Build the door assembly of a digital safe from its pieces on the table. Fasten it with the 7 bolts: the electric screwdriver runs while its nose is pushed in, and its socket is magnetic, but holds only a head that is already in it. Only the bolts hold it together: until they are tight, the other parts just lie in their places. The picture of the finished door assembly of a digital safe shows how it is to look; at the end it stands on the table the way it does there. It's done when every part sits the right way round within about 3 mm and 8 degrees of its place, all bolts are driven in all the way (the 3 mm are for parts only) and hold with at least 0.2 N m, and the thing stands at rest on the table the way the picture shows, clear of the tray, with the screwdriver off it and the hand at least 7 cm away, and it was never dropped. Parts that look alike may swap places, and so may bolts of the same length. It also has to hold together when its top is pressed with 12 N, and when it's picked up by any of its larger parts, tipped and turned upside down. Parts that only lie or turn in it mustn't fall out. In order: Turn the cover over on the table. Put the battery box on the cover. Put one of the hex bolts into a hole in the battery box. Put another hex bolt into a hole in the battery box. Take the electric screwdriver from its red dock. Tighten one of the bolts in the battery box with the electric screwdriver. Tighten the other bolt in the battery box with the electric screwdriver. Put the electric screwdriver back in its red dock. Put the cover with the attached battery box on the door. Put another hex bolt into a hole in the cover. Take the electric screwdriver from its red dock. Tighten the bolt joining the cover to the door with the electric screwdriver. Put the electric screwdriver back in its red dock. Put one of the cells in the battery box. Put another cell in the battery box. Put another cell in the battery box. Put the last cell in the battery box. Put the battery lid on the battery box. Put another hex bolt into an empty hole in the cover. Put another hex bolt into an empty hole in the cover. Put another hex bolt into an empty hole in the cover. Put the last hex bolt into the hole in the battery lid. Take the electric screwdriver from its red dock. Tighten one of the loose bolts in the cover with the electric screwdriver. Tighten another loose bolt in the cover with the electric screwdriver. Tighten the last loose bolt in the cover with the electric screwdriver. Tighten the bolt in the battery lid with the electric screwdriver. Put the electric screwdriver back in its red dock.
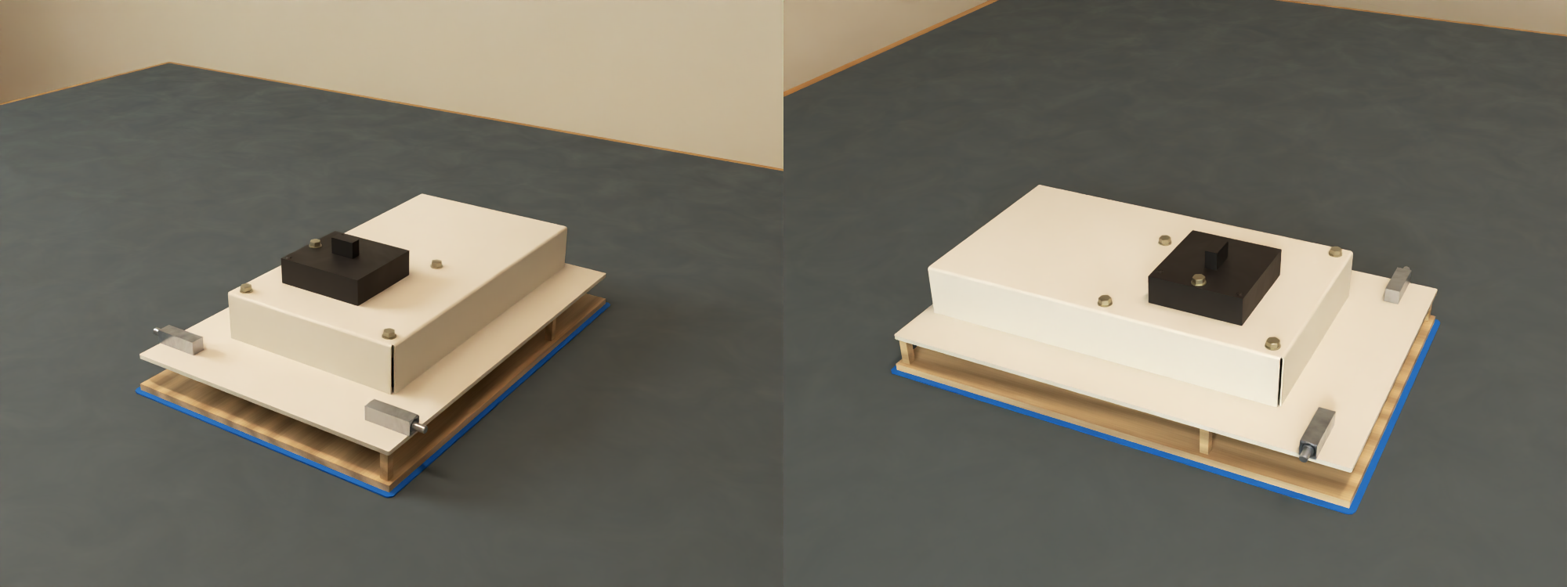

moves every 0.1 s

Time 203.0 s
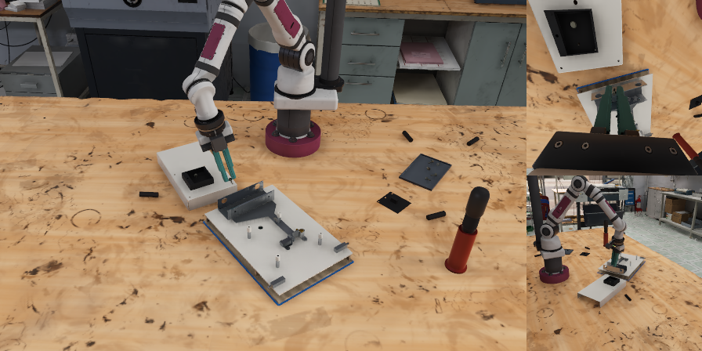C536 R481683492521598499593481532008

R456506524492498511497
R461506523494498511500
R470508519496498509500
R481512513497499506500
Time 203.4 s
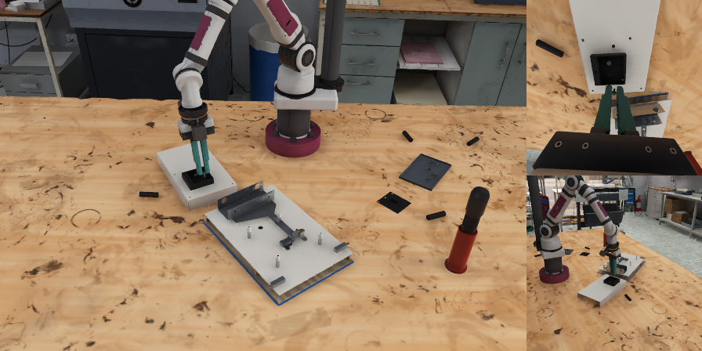C536 R466686501508599489593496535008

R490514506499499504500
R496514502
R500509500500500501500
R500504500
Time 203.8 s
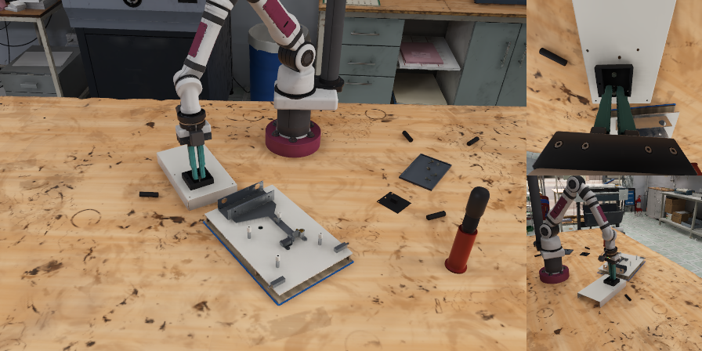C536 R463691503504599488593501536008

hold
hold
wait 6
R501501499
hold
